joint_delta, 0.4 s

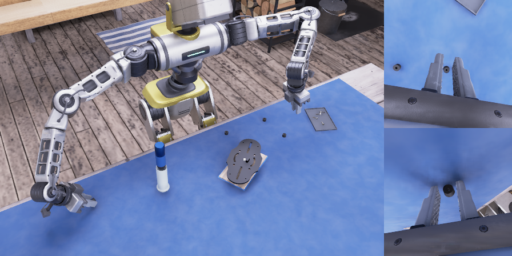R joints 77 75 -118 49 -38 88 34, 302 -532 777, -15 60 -79, -97 -25 0, 25. L joints 114 70 -124 125 81 -87 141, 351 338 883, 1 24 -97, 100 -5 0, 15. Torso joints 363. Base. Camera 1171 -601 1854, -65 36 -68, 48 88 0

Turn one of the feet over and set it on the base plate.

R494495500492505501495475 L500499500500500500500500 B500500500
